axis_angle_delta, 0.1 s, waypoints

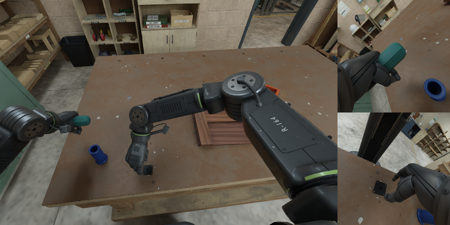R 360 59 44, 0 0 -100, -93 37 0, 26, tips 13 13 105, 13 65 106, 5 37 62, -8 34 56, -18 33 50. L 490 277 125, 0 -9 -100, -99 12 -1, 0, tips 13 -37 98, 18 -21 93, 5 -35 65, -8 -31 63, -19 -31 61. Base. Camera 132 -7 595, 65 -8 -76, -12 -99 0

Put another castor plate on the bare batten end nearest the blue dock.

right position: -0.1 -1.1 -1.1; rotation: 0.05 0.00 -1.00 9.5; gripper: 1.5; thumb: 0.0 0.8 0.0; index: 0.0 -0.5 0.0; middle: 0.0 0.0 0.1; ring: 0.0 0.0 0.0; little: 0.1 0.0 0.0
left position: 0.0 0.0 0.1; rotation: 0.26 -0.57 0.78 0.3; thumb: 1.0 -1.4 -0.5; index: 0.3 1.8 -1.8; middle: 0.0 -0.2 -0.2; ring: 0.0 -0.2 -0.8; little: 0.1 -0.2 -1.1
base: 0.0 0.1 0.0
